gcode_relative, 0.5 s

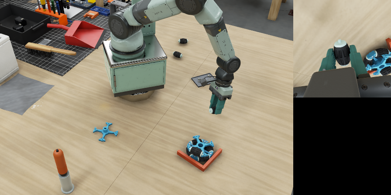R 321 281 86, 15 -17 -97, 98 14 13, 32. Camera 1254 -290 1082, -72 20 -66, 27 96 0

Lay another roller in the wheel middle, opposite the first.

G91 G1 X60.3 Y-48.4 Z11.0 A4.1 B-9.1 C-29.7 S26.8
